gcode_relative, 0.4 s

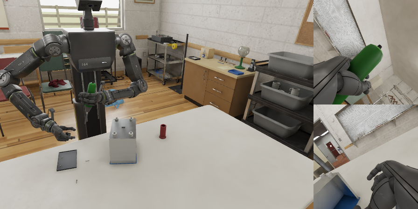R 368 -215 157, 26 91 -31, 96 -28 0, 37, tips 13 6 97, 12 75 99, 5 36 62, -8 34 56, -18 33 49. L 399 -164 387, -1 -94 35, -99 -4 -15, 0, tips 14 -45 102, 17 -65 105, 4 -38 104, -10 -50 102, -23 -50 91. Base. Camera 1340 -369 791, -74 51 -44, 54 84 5

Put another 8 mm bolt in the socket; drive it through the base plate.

T1 G91 G1 X-21.4 Y-23.3 Z-23.0 A-15.6 B5.0 C3.2 S48.1
T1 M100 (thumb) -0.2 -2.1 2.0
T1 M100 (index) -0.2 2.2 1.1
T2 G91 G1 X0.0 Y0.1 Z-0.3
